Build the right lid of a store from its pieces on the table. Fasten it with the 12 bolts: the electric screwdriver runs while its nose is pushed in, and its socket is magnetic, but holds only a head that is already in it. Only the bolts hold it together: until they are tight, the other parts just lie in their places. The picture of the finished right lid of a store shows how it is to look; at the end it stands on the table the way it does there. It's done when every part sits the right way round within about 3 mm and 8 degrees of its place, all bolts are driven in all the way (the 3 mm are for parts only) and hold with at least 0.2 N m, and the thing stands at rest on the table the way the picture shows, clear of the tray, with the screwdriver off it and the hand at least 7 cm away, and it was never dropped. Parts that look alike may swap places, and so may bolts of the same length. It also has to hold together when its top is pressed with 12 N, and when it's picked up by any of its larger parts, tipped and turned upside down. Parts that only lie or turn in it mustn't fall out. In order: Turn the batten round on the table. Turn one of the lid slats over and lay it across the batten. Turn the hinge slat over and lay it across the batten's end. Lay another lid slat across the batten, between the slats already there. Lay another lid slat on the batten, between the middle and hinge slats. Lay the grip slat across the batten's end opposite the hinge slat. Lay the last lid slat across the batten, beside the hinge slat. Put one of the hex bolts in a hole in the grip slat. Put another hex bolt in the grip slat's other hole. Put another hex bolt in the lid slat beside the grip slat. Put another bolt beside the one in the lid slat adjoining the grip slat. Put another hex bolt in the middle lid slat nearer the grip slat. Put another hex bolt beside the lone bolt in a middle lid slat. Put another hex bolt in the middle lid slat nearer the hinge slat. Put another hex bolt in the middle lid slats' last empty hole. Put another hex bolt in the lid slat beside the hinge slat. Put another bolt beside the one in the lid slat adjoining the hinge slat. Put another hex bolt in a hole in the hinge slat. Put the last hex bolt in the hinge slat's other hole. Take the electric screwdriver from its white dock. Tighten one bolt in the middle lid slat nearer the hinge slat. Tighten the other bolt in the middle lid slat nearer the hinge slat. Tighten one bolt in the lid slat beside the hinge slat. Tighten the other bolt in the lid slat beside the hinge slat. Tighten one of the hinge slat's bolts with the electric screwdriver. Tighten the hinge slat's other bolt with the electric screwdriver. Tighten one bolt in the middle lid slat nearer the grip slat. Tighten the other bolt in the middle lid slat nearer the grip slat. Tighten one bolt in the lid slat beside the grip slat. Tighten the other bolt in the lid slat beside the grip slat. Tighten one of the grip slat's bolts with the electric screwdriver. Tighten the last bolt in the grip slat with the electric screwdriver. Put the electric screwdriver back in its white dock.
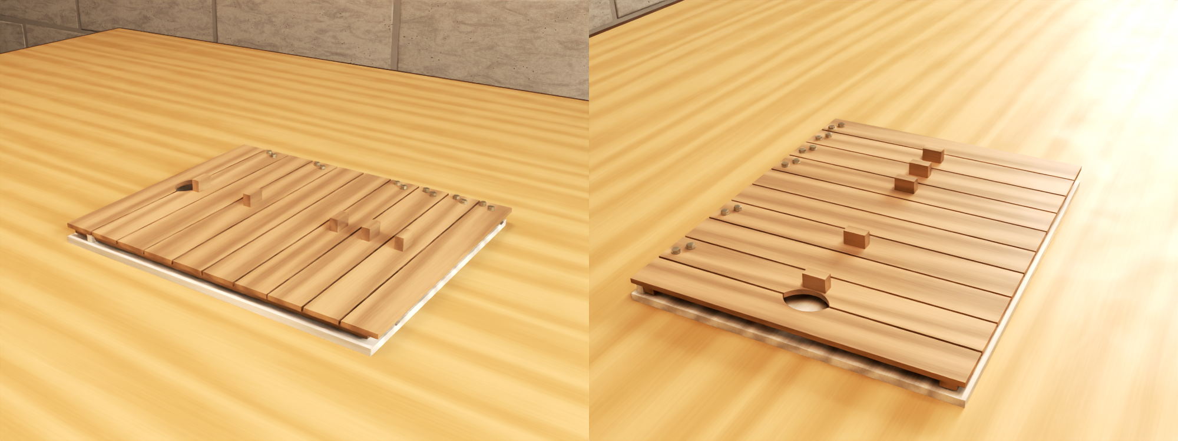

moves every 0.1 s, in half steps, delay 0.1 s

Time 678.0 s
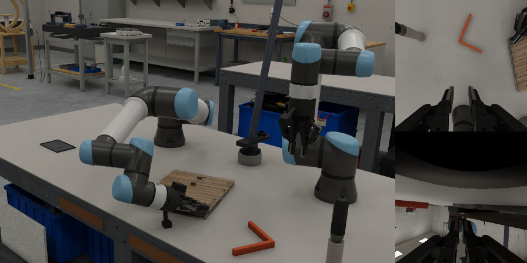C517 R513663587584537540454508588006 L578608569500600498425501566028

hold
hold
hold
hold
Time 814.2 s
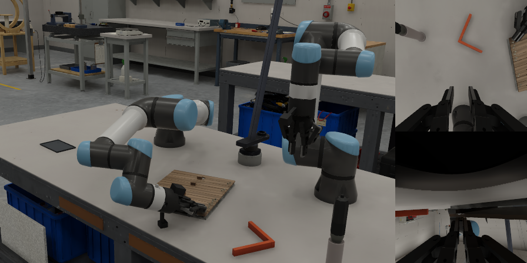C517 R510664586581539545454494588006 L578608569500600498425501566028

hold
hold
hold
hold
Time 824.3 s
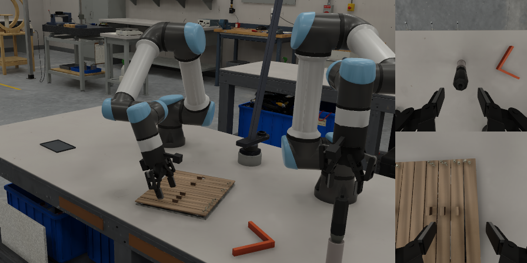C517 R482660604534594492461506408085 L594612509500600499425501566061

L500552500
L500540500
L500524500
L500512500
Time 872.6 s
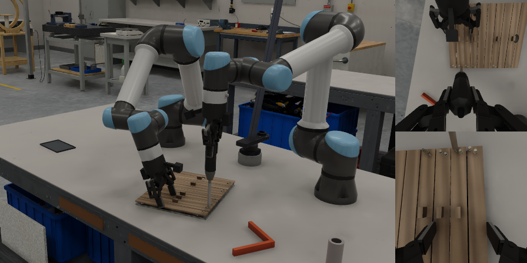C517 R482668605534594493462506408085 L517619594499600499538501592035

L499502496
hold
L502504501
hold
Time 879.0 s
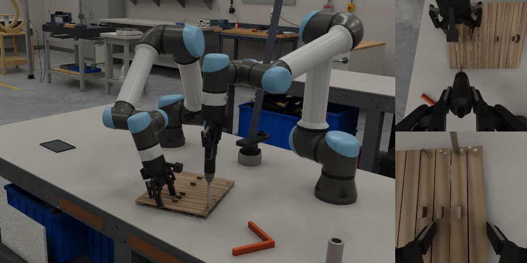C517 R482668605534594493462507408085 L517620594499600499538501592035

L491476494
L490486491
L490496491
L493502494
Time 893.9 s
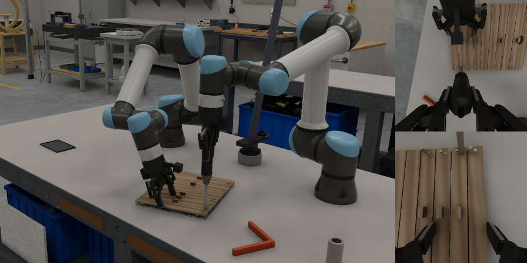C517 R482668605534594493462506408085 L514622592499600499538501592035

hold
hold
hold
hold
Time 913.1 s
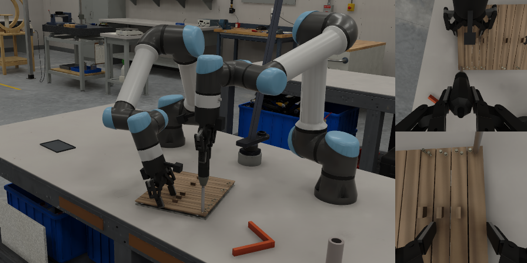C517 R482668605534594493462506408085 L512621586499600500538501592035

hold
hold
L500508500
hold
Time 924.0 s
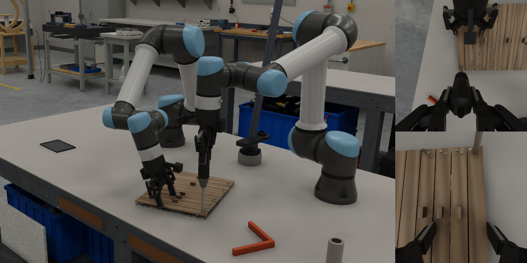C517 R482668605534594492462506408085 L512622586499600499538501592035

L500502500
L500494500
L502486501
L503480503
L505472512
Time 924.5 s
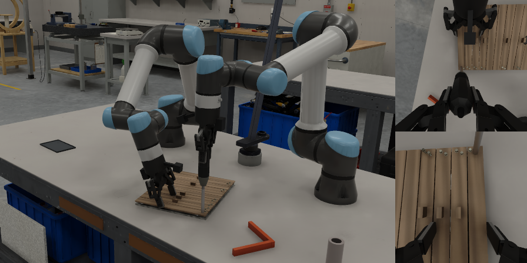C517 R482668605534594493462506408085 L512621586498600499538501592035

L508476525
L517488546
L525496562
L528498567
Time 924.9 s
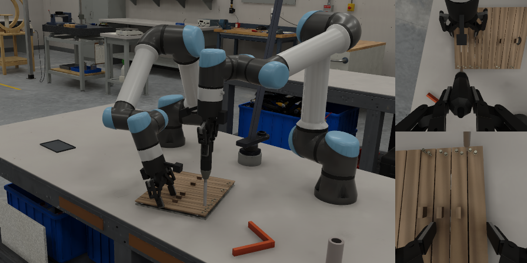C517 R482668605534594493462506408085 L514616592499600499538501592035

L527500565
L520500549
L513502530
L505502512
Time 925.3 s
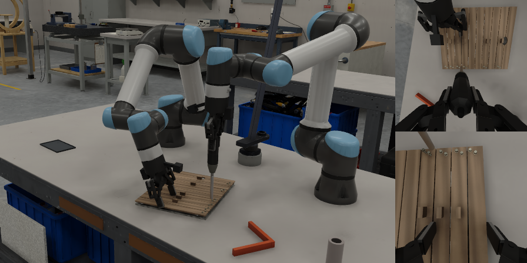C517 R482668605534594493462506408085 L520617606498600499538502592035

L501502504
hold
hold
hold
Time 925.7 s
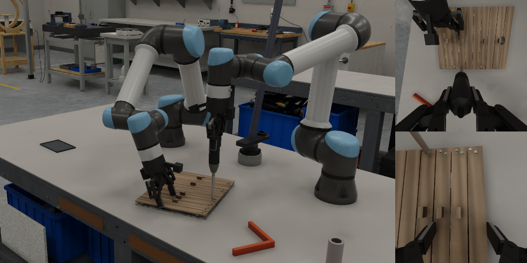C517 R482668605534594493462506408085 L520618607499600499538501592035

hold
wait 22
L498502499
L498504499
L500504500
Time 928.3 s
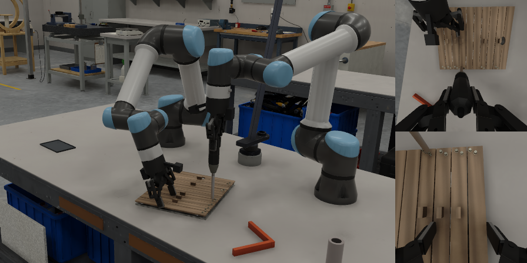C517 R482668605534594493462506408085 L520618607499600499538501592035

L500504500
hold
L501502498
L499500496
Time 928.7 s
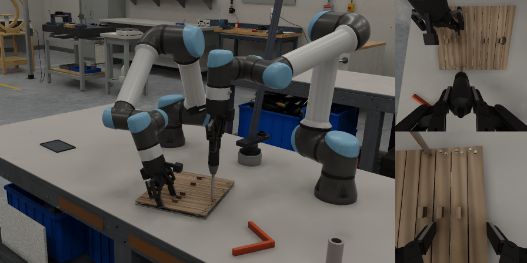C517 R482668605534594493462506408085 L520619606499600499538501592035

hold
L502500499
L503500503
L503500505
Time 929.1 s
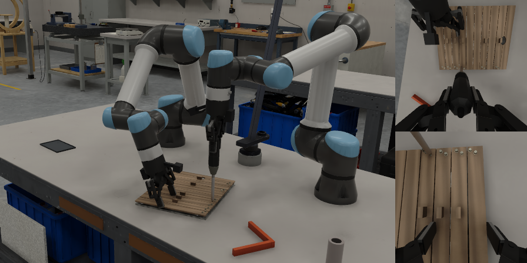C517 R482668605534594493462506408085 L520619606498600500538501592035

L498500506
L495498503
L494498498
L497498495
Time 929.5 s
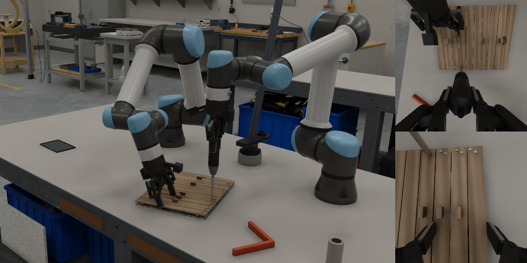C517 R482668605534594493462506408085 L520620607499600499538501592035

L501498496
L504500499
hold
L499500502
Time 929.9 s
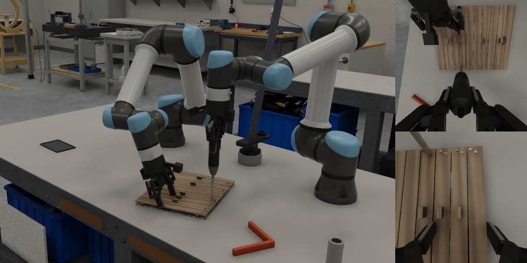C517 R482668605534594493462506408085 L520620606498600500538501592035

hold
hold
hold
L500504500
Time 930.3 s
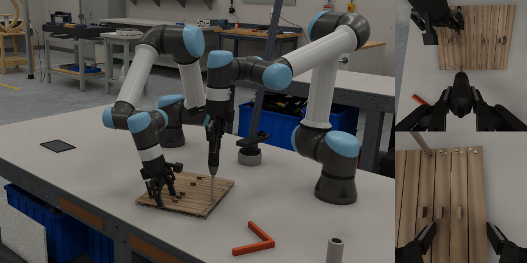C517 R482668605534594493462506408085 L520620607499600499538501592035

L500506500
L500508500
L500508500
hold
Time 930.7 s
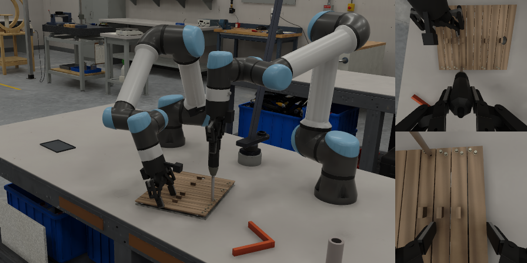C517 R482668605534594493462506408085 L520620607499600499538501592035

L500506500
hold
L500506500
hold
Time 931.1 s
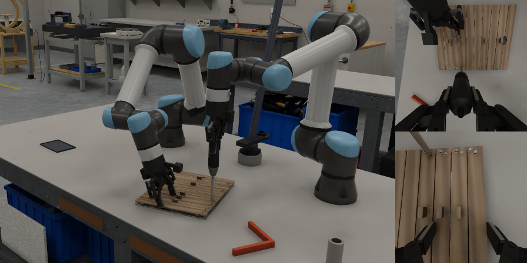C517 R482668605534594493462506408085 L520620606499600499538501592035

L500508500
hold
hold
hold
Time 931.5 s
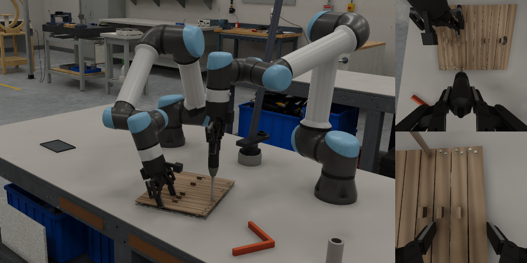C517 R482668605534594493462506408085 L520621606499600499538501592035

hold
L500508500
hold
hold
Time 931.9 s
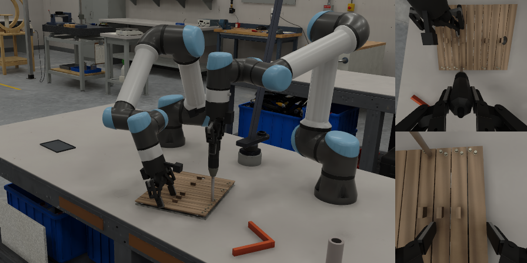C517 R482668605534594492462506408085 L520621606499600500538501592035

hold
L502508501
hold
L500508500
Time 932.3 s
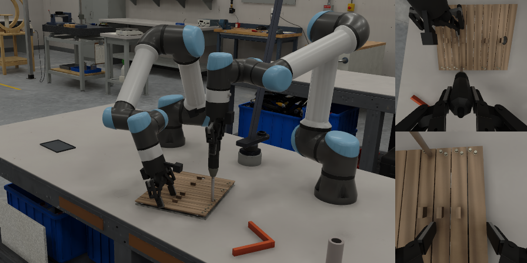C517 R482668605534594492462506408085 L520621606499600499538501592035

hold
L500508500
hold
hold
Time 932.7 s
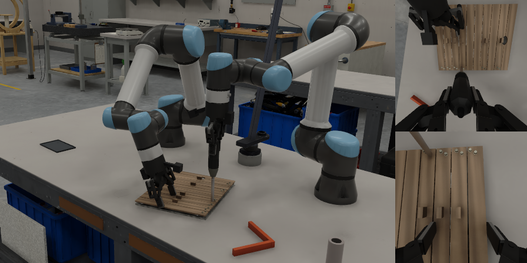C517 R482668605534594492462506408085 L520621606499600500538501592035

L500508500
L500510500
hold
hold
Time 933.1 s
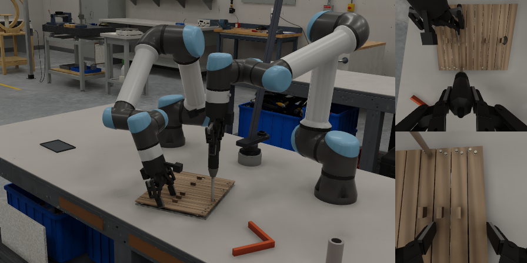C517 R482668605534594492462506408085 L520622606499600500538501592035

L502510501
hold
hold
L500512500
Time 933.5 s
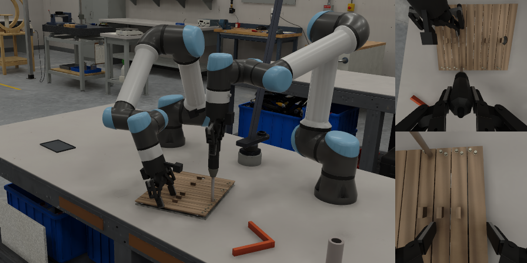C517 R482668605534594492462506408085 L520622606499600500538501592035

hold
hold
hold
hold
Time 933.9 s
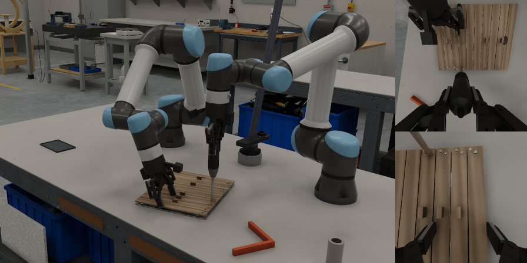C517 R482668605534594492462506408085 L520622606499600500538501592035

hold
hold
hold
hold
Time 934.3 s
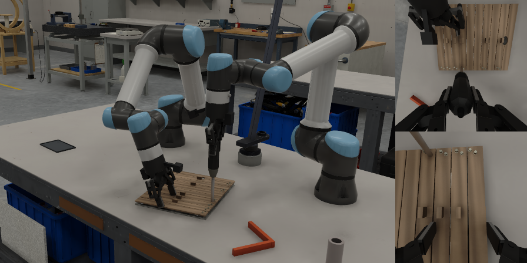C517 R482668605534594492462506408085 L520622606499600500538501592035

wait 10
L502508501
L502502501
L500492500
L500484500
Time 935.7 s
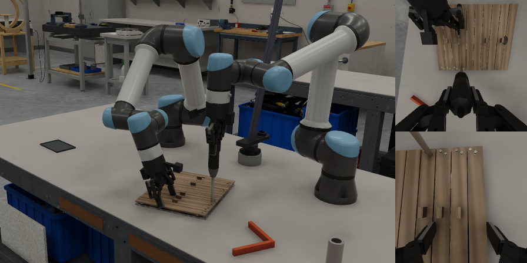C517 R482668605534594492462506408085 L520621606499600500538501592035

L501478502
L505474503
L509482506
L510494509
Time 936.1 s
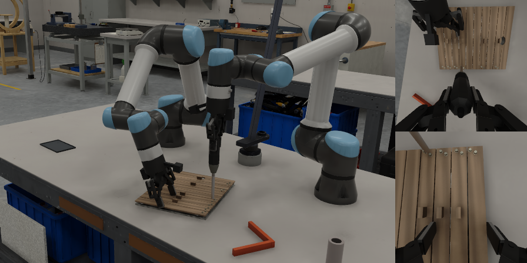C517 R482668605534594493462506408085 L521618607498600499538501592035

L509500506
L503502503
L500500500
hold
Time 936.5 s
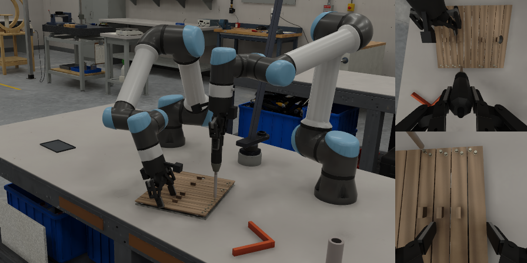C517 R482668605534594493462506408085 L522617608499600499538501592035

hold
hold
hold
hold
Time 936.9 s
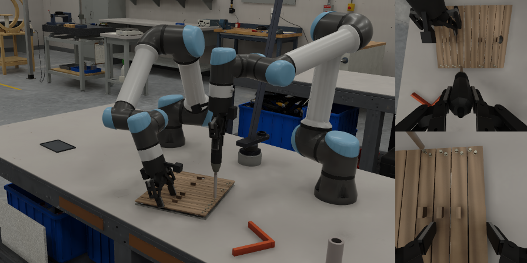C517 R482668605534594493462506408085 L522618608499600499538501592035

hold
hold
hold
hold
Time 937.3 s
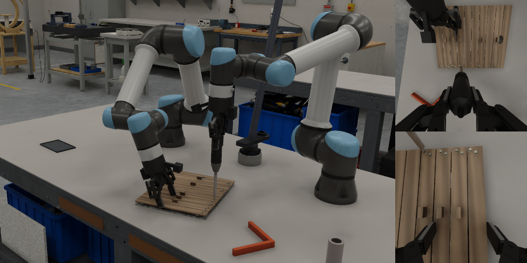C517 R482668605534594493462506408085 L522618608499600499538501592035

hold
hold
hold
hold
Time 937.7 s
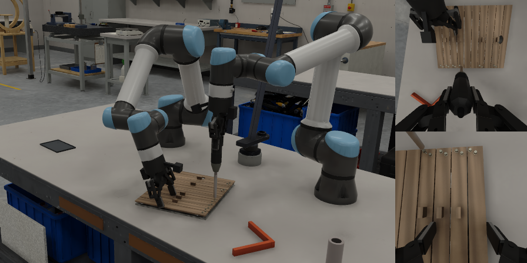C517 R482668605534594493462506408085 L522618608499600499538501592035

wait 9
L500500500
L500504500
L501504502
L501504502
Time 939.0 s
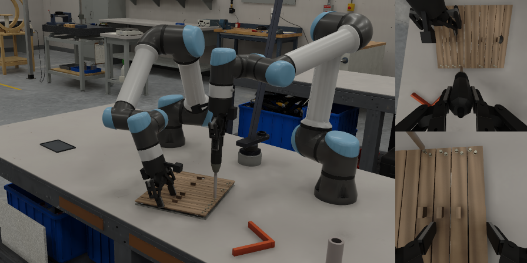C517 R482668605534594493462506408085 L522618608499600499538501592035

L500502500
L500502500
L501502498
hold
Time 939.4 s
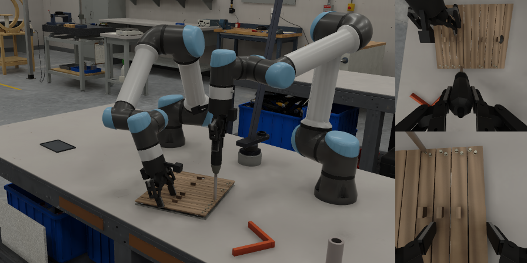C517 R482668605534594493462506408085 L522619608499600499538501592035

hold
L502500501
L503500503
L501500504
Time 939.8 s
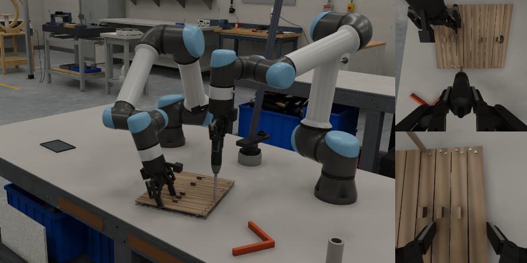C517 R482668605534594493462506408085 L522619608498600500538501592035

L497500503
L496500501
hold
L501502498
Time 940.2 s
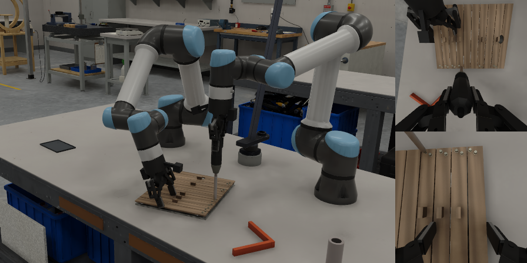C517 R482668605534594493462506408085 L522619609499600499538501592035

hold
L501506498
L500508500
L500510500
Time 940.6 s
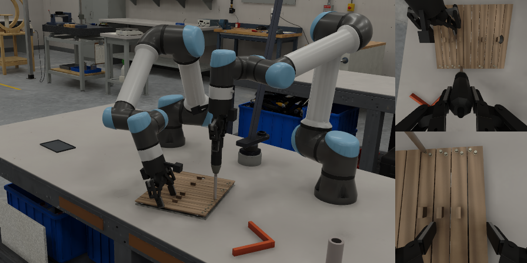C517 R482668605534594493462506408085 L522619608499600500538501592035

hold
L500508500
L502508501
L500508500
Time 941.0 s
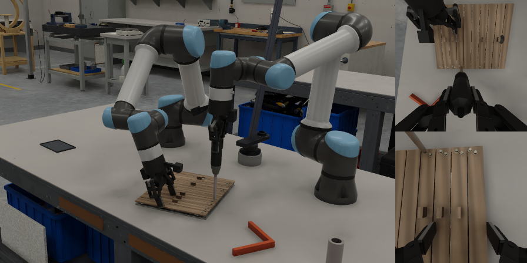C517 R482668605534594493462506408085 L522620608499600500538501592035

L500508500
hold
L500508500
hold
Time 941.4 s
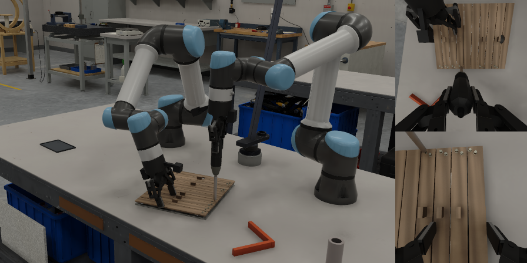C517 R482668605534594493462506408085 L522620608499600499538501592035

L502508501
L502508501
hold
hold
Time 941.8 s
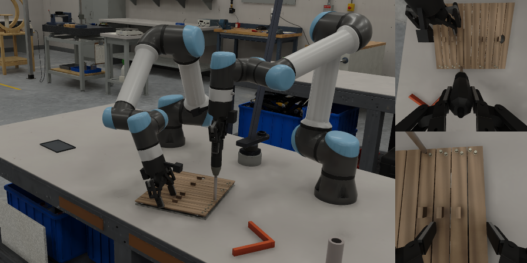C517 R482668605534594493462506408085 L522621608499600499538501592035

hold
L500508500
hold
hold
